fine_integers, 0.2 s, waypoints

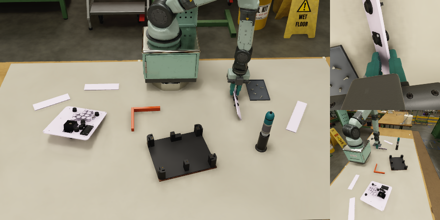R 135 302 25, 0 -4 -100, -4 -100 4, 18. Camera 1419 -57 1168, -71 2 -70, 2 100 0
13533,30208,2506,30981,-566,10,1815

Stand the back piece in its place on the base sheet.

13555,30679,2980,30981,-568,10,712
